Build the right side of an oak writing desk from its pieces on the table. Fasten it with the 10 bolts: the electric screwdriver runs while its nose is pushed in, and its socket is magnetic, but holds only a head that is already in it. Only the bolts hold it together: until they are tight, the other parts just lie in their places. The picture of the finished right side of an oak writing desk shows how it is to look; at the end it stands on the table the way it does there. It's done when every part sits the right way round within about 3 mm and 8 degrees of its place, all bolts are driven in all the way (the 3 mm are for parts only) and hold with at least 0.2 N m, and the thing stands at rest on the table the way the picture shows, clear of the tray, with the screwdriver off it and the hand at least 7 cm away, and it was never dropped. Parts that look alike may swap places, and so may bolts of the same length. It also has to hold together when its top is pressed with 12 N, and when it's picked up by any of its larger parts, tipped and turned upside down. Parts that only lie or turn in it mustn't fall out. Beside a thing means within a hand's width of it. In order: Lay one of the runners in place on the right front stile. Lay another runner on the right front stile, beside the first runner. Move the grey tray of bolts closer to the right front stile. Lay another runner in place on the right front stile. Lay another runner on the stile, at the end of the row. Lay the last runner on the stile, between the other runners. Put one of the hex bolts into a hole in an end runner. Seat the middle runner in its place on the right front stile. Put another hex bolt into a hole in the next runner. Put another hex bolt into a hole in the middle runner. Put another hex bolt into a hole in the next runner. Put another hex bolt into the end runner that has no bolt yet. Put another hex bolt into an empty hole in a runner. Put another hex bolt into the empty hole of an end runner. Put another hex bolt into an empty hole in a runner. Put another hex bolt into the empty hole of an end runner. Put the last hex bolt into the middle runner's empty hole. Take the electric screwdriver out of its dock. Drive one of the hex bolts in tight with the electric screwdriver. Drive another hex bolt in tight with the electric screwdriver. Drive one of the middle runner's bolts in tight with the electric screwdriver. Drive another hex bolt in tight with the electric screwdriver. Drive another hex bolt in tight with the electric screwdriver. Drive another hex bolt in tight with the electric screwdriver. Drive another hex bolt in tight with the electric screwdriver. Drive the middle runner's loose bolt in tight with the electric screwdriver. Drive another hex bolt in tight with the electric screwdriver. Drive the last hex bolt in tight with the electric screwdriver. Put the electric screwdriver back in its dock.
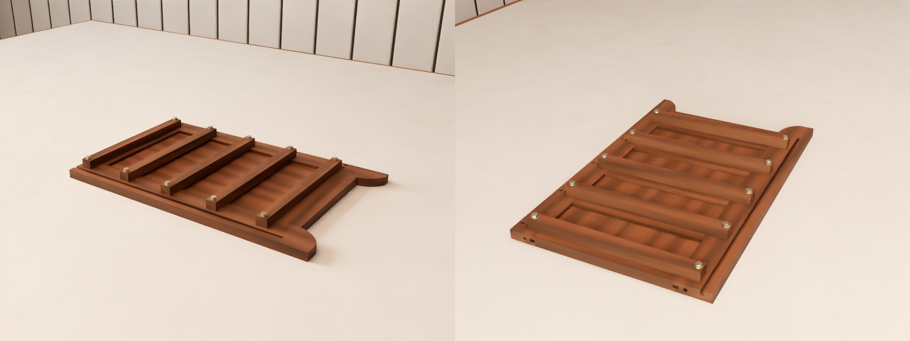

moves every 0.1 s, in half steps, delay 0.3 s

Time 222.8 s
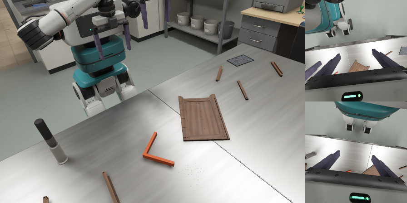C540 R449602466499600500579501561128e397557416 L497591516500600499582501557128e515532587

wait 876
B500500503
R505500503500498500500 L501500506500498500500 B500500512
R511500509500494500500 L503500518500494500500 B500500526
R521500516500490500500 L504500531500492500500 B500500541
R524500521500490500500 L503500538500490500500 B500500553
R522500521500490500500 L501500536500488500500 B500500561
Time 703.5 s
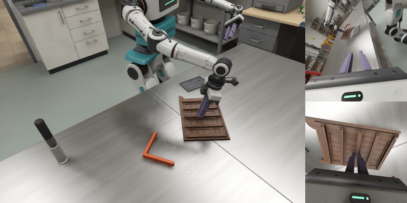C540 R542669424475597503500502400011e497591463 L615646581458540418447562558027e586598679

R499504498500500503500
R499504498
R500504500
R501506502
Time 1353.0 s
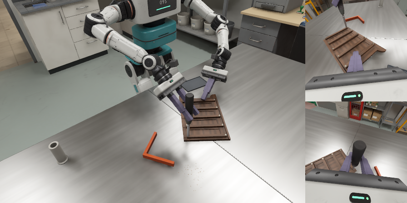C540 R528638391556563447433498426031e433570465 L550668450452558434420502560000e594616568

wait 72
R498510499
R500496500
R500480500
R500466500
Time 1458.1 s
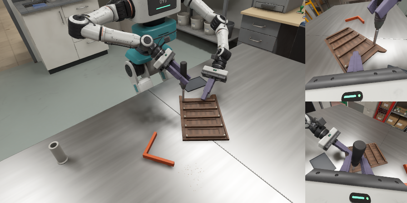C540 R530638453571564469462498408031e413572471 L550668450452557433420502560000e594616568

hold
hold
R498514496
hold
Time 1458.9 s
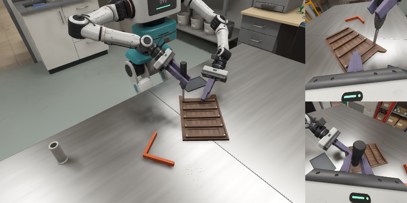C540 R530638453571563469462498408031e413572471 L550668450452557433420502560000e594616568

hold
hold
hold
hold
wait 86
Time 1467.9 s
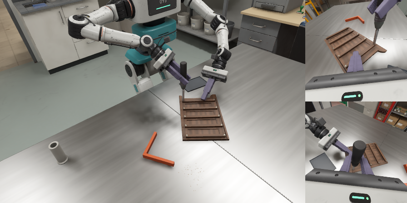C540 R530638453571563469462498408031e413572471 L550668450452557433420502560000e594616568

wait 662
R498500499e503490499
R498486499 Le498504499
R498474499e498480503
R501458498
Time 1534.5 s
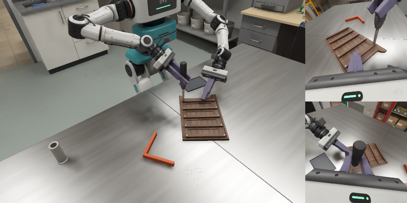C540 R530638453571563469462498408031e413572471 L550668450452557433420502560000e594616568

R499442497500506500500
R495438492500514500500 L500524507
R478430482500522500500 L500504507
R458430469500526500500e470480522 L505478510504500498540
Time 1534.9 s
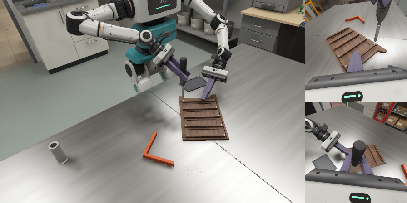C540 R530632453570565469461499408031e412568472 L550668450452557433420502560000e593615568

R435446457498528499500 L515448526
R418468447498530499500 L529430548
R409480441500532500500 L542442569
R406484439500532500500 L549462580
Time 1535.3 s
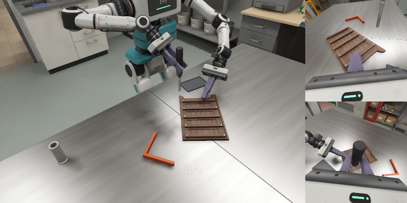C540 R523617448564564458446499416031e408564475 L551665452453559434420502559000e596614569

R405488441500532500500 L554476583
R404490443497532501500 L555484586502502501500
R402492442497532501500 L556486589
R400490441500532500500 L557488590
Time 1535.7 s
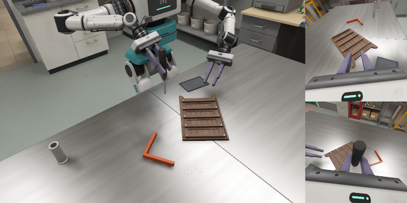C540 R501613434551564443425499433031e393571484 L562653469453559434419502559040e611606588

R401488439500532500500 L557490590
R403490440499532502500 L557492590
R404492443499532502500 L557494590
R403492444500530500500 L556494591e500472587
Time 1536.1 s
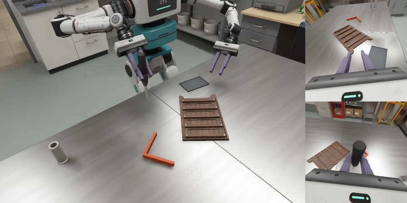C540 R479610421536564432412499453031e386577492 L575650489453559435419502559040e616603608

R402492446500530500500e488514516 L556494591
R402492446499532502500 L556494589
R403492447499532502500 L554492588
R402490446499532502500 L558490585
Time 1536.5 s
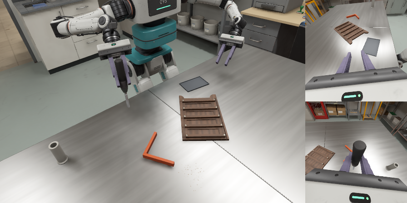C540 R460609410521564426404499472031e383579495 L586649507453559435419502559040e617599623

R401492448498532499500 L553492582
R402492449498532499500 L545492575
R403494447499530502500 L534492559
R403494447499530502500 L527496540
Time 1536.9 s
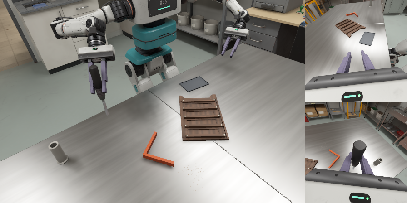C540 R439608398502564424400498496031e382580496 L599647526453559435420502559040e614593640

R403494447499532502500 L515500521
R402492449499532502500 L505500508
R407490452497528501500e519478477
R417490456497526501500
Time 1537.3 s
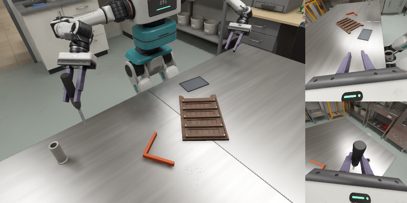C540 R414607385481564426403498523031e384578494 L606646537453559435420501560040e611586649

R427494462499524502500e526474474
R437504465500522500500
R453514473497518501500
R469530485499516502500
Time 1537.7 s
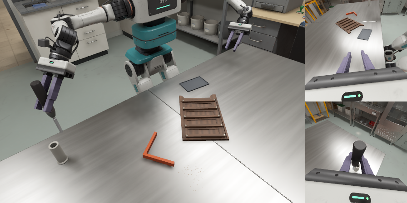C540 R395606375466564431410498543031e389574488 L606646538452559435420501560040e611584648

R486530492499510502500e514494490
R498526496500504500500 Le499506502
R502514501e503498499
hold
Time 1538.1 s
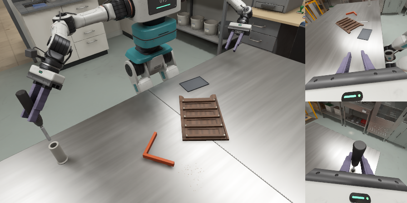C540 R387610370458564435415498553031e392572485 L606646538453559435420501560040e611584648

hold
hold
hold
R500498500
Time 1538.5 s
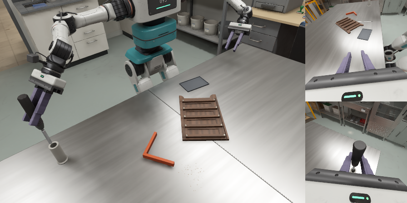C540 R387613370457564436416498554031e393571484 L606646538453559435420501560040e611585649

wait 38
R502500501
R501514503
R500534504
R498552503
R501562503501500498500
R501562503
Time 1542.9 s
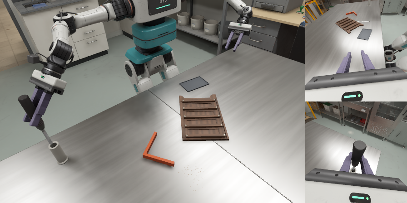C540 R387616370458564436416498554031e393572484 L606646538453559435420501560040e611585648

R500558504
R501550503
R500542500
R500536500
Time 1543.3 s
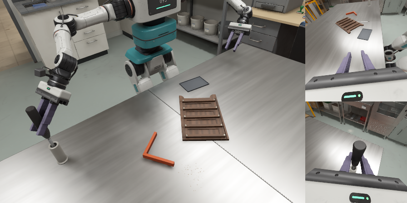C540 R387628371458564436416498554031e393574484 L606646538453559435420501560040e611585648

R499530502
R501520503
R499512502
R497508501
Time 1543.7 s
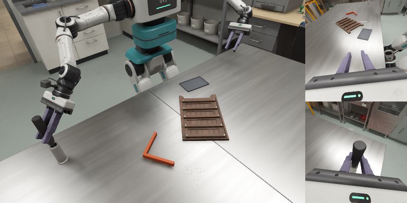C540 R387638371458564436416498554031e395575483 L606646538453559435420501560040e611585648

hold
hold
hold
hold
